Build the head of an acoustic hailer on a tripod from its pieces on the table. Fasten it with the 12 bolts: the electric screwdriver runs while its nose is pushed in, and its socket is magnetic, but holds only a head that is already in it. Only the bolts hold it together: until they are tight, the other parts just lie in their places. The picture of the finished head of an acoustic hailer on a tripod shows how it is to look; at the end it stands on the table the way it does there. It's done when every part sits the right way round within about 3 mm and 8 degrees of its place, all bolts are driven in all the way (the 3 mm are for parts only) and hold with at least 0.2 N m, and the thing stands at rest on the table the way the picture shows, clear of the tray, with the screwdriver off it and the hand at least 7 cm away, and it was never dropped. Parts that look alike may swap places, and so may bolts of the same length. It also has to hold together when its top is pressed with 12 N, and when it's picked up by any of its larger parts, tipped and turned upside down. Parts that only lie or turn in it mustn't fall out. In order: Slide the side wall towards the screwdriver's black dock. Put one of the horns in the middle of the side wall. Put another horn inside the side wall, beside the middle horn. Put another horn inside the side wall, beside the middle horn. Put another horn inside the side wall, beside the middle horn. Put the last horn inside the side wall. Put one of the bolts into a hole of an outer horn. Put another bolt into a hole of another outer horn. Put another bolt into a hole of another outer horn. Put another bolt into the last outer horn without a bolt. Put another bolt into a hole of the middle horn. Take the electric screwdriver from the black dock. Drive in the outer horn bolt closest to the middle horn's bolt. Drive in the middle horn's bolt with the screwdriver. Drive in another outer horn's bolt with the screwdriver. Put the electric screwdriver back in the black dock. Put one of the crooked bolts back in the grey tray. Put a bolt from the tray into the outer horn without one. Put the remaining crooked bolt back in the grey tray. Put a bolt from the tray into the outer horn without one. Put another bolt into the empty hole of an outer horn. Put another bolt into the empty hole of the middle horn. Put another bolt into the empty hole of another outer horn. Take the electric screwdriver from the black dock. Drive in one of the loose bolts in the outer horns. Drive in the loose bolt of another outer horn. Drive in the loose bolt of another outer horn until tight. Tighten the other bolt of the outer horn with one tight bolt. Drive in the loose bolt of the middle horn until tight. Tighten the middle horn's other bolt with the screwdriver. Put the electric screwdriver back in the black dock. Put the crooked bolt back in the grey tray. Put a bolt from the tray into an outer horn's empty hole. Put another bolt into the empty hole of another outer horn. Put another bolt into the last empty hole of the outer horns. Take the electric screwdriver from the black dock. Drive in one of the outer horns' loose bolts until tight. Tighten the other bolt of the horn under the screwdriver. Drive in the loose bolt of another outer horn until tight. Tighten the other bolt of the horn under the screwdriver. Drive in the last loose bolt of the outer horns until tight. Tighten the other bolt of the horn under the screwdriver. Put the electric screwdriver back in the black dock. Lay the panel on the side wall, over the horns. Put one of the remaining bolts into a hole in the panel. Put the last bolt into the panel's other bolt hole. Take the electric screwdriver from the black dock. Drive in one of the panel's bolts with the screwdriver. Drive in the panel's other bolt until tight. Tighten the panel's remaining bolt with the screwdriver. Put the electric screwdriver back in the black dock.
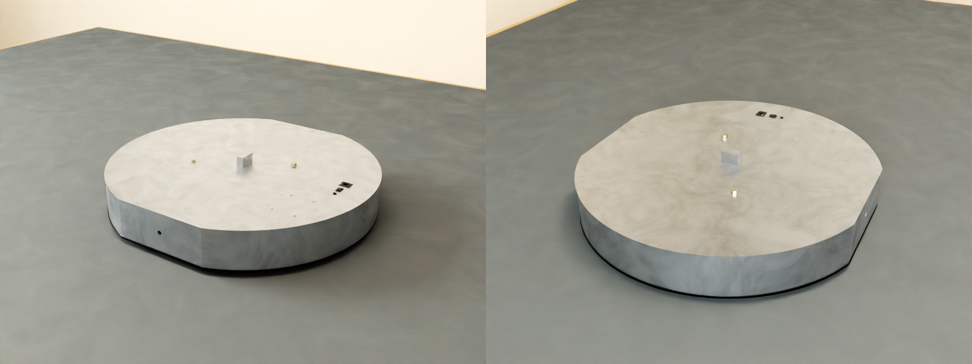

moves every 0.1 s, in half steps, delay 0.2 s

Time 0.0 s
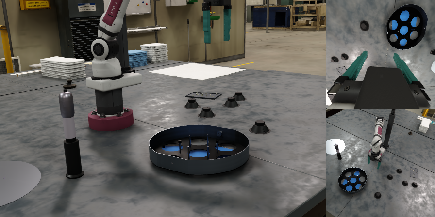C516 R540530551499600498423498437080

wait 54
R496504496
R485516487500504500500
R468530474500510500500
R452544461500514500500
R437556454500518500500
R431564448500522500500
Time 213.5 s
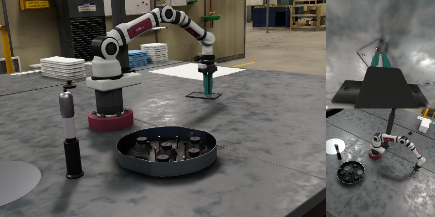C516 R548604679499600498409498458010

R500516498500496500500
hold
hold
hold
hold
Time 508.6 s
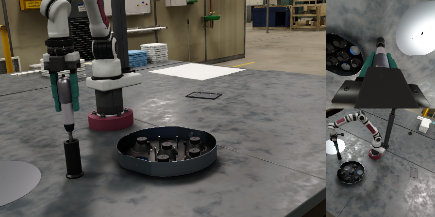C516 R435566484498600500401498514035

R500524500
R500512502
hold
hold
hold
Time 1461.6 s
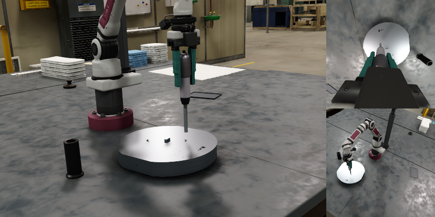C516 R511554504499600498413498451035

R494522506
hold
hold
hold
hold
hold
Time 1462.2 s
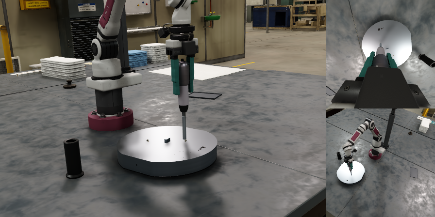C516 R510559505499600498413498451035

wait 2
R500502500
R500504500
R500504500
hold
R498502500
hold
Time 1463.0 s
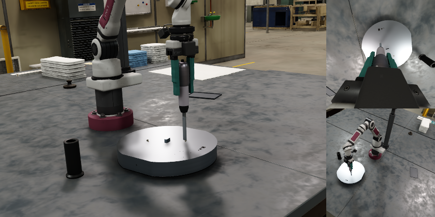C516 R510560505499600498413498451035

hold
hold
R496502500
hold
hold
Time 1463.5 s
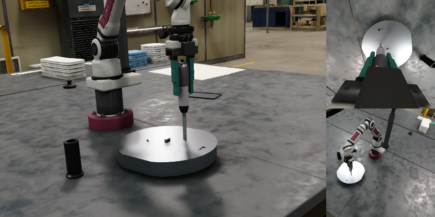C516 R510560505500600498413499451035

R498502502
hold
hold
R498502500
R496502500
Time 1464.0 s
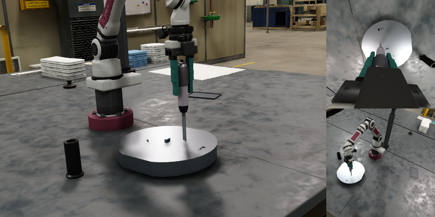C516 R510560505500600498413499451035

R494502502
hold
hold
hold
hold
hold
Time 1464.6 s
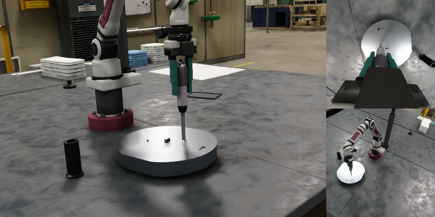C516 R509560506499600498413498451035

hold
R500500500
R502498500
R502496500
hold
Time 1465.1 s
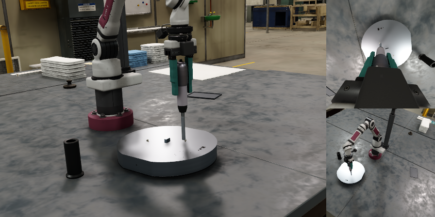C516 R509560506499600498413498451035

hold
hold
hold
hold
hold
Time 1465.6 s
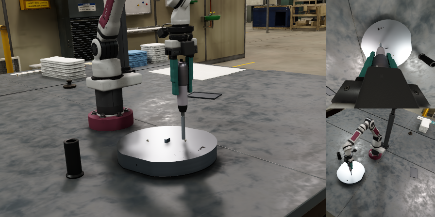C516 R509560506499600498413498451035

hold
hold
hold
hold
hold
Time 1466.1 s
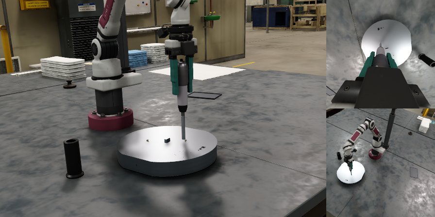C516 R509560506499600498413498451035

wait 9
R502488498
R504474496
R506468492
R507474490
R506484492
hold
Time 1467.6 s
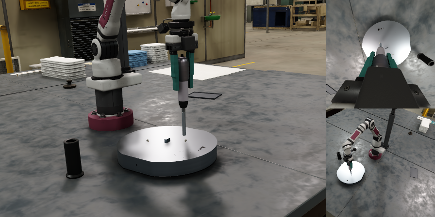C516 R510555504499600498413498451035

hold
hold
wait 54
R494498496
R478496493498504500500
R453492487498510500500
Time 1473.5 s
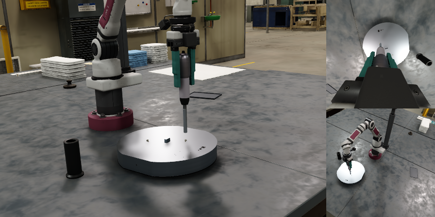C516 R510554503499600498413498451035

R429486480500516500500
R412480473502520500500
R402478472500522502500
R396478472500524502500
R394478474500526502500
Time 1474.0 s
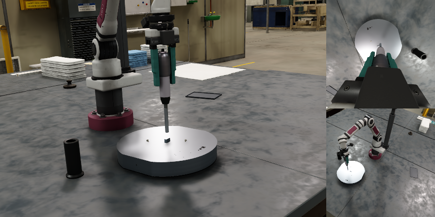C516 R492551498499600498407499464035

R394480474500528502500
R392480472500528502500
R390480470500528502500
R390478470500528502500
R392482474500528502500
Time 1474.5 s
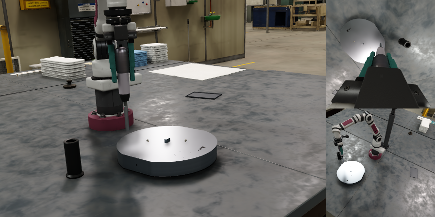C516 R465546491499600499401499487035

R394486474500526502500
R396498476500524502500
R409520477500520502500
R431546480498516504500
R463576488
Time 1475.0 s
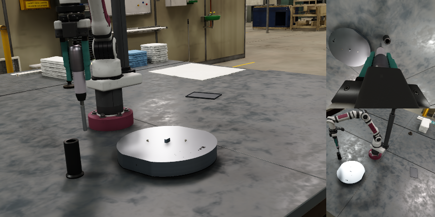C516 R440545485499600499400499509035

R488590497
R498584502500500500500
R502568504
R502552502
R500538500
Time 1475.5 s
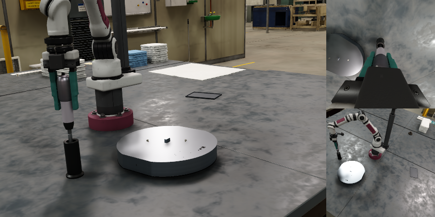C516 R435565483498600499401498512035

R498526500
R498516500
hold
hold
hold
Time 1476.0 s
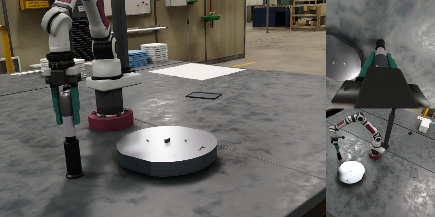C516 R435572483498600498401499512035

hold
hold
hold
R500500502
hold
hold
hold
R500502502
hold
R500500502
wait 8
R500502502502500500525
hold
hold
hold
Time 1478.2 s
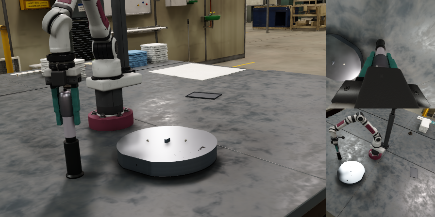C516 R435572483498600498401498512046

hold
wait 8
R501502514
R502502532
R503500550
R506500562
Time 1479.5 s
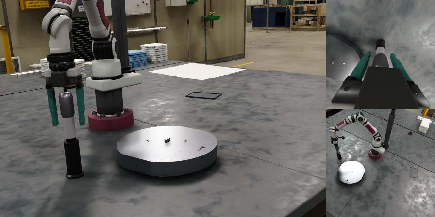C516 R435572485498600499401498512060

R518500567502504500500
R536500568502510500500
R561502556502516500500
R585506541502520500488
R600510526502524500500
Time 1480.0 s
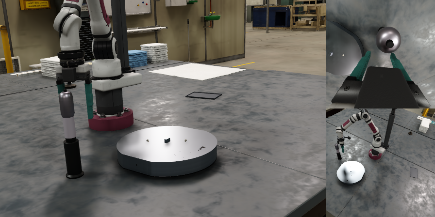C516 R440572501498600498401498517060

R605514514502526498473
R607516508502526498500
R606516504500526498487
R609516506500526498500
R608518504500526496500
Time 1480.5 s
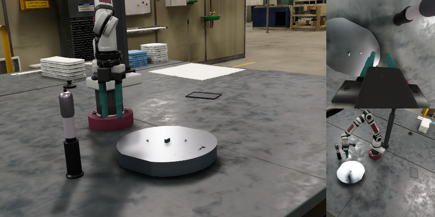C516 R466576505496600499407497537026

R606524504500526496500
R602530500500524496500
R584540499500520496500
R564554498500518496500
R536558500
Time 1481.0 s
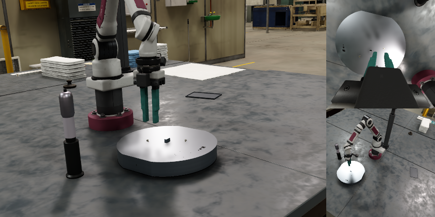C516 R492582506496600500418497557021

R518552501
R506540502500502498500
R502530500
R500518498
hold
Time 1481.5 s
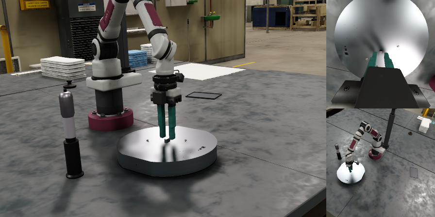C516 R499594506498600501422498563021

R500502500
hold
hold
hold
hold
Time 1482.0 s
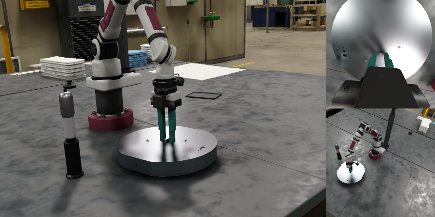C516 R499595506498600500422498563021

hold
hold
hold
hold
hold
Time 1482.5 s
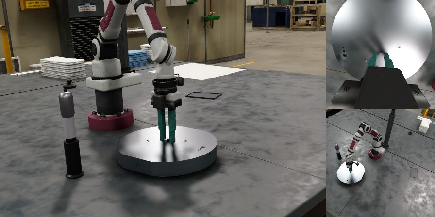C516 R499595506498600500422498563021

hold
hold
hold
hold
hold
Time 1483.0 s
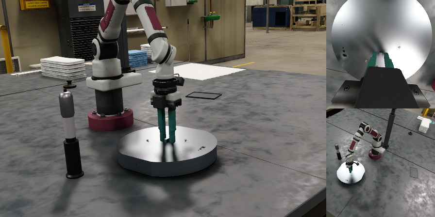C516 R499595506498600500422498563021

hold
hold
hold
hold
hold
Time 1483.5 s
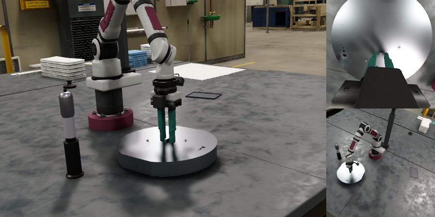C516 R499595506498600500422498563021

hold
hold
hold
hold
hold
hold
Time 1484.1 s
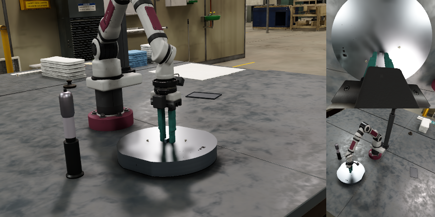C516 R499595506498600500422498563021

hold
hold
hold
hold
hold
hold
